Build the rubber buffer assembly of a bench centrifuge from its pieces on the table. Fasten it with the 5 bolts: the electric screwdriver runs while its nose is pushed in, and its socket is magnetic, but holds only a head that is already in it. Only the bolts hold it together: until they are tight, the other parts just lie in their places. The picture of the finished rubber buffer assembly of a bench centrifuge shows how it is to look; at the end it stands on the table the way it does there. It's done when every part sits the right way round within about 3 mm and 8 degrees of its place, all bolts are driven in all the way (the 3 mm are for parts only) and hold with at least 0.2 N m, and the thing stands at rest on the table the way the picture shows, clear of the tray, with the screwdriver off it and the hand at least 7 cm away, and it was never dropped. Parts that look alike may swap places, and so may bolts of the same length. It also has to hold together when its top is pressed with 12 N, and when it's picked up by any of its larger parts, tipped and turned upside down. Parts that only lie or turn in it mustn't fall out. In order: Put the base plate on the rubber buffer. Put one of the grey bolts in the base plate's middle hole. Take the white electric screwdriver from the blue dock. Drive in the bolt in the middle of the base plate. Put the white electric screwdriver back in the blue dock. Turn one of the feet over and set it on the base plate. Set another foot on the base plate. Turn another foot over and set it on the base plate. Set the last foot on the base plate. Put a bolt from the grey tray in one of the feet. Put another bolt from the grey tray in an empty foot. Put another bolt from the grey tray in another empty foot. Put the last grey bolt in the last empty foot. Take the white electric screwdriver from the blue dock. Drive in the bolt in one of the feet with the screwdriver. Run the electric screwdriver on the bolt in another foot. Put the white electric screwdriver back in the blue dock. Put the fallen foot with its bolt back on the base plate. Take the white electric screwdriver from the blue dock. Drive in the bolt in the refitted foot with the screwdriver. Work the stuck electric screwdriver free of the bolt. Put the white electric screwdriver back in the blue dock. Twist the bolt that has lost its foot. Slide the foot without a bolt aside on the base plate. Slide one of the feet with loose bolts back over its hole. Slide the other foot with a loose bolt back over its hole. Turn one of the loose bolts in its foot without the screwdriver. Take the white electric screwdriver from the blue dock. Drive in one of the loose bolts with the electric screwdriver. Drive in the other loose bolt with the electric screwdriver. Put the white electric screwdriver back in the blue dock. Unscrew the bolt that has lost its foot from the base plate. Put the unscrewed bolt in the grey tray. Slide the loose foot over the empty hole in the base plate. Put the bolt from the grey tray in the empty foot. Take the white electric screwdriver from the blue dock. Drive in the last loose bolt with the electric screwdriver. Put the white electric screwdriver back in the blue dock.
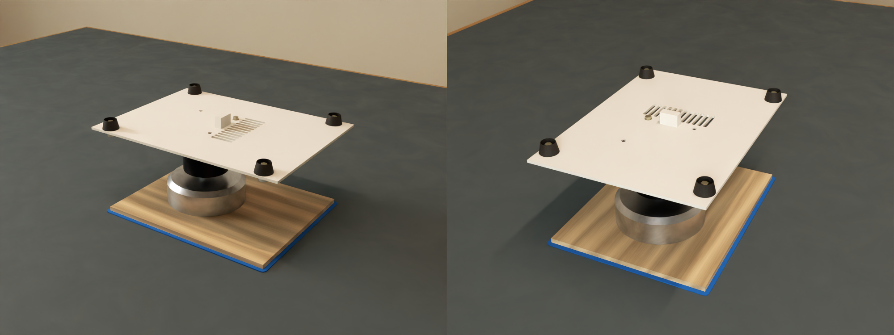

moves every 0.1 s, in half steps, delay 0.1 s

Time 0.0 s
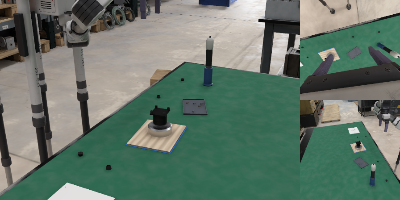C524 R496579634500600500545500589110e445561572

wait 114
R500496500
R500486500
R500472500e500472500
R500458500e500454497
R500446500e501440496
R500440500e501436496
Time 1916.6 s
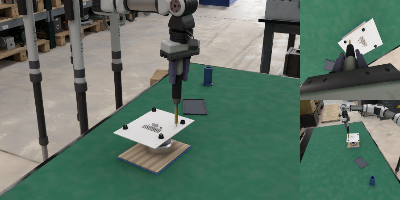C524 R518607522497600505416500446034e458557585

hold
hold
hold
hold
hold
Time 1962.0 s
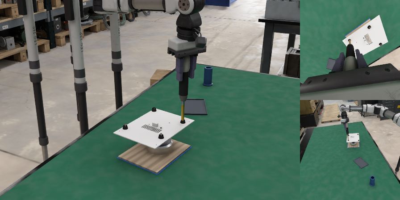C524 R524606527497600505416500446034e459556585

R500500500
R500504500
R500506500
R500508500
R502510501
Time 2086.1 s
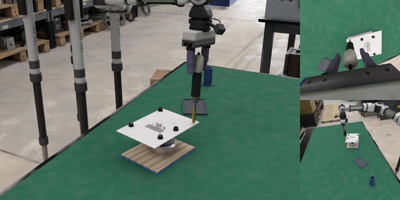C524 R533603531497599490434491425060e459552586

hold
hold
hold
hold
hold
hold
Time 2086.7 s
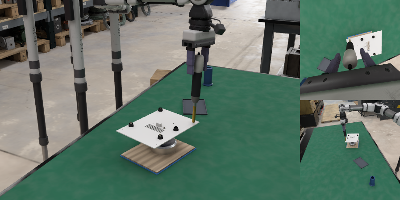C524 R533603531497599490434491425060e459552586

hold
hold
hold
hold
hold
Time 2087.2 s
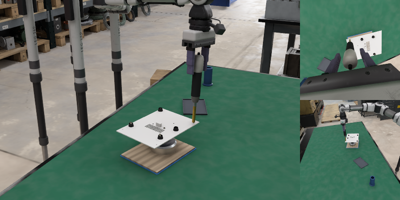C524 R533603531497599490434491425060e459552586

hold
hold
hold
hold
hold
hold
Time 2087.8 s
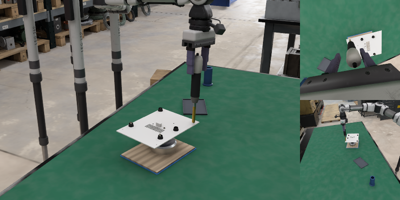C524 R533603531497599490434491425060e459552586

hold
hold
hold
hold
hold
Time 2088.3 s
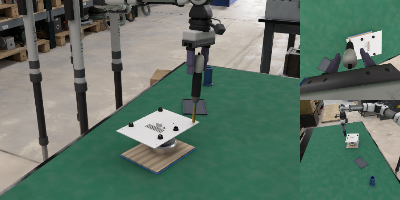C524 R533603531497599490434491425060e459552586

hold
R500502500502500501500
R501504498503500502500
R502504497
R502504497
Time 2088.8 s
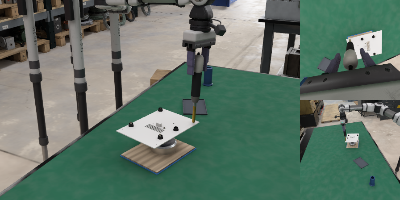C524 R533603531496600492434491425060e461552586

hold
hold
hold
hold
hold
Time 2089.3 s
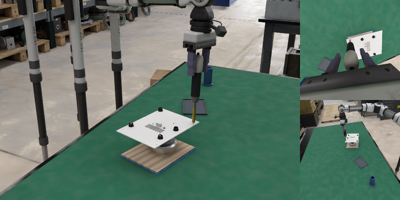C524 R533604531496600492434491425060e461552586

hold
hold
hold
hold
R500500500500500500460
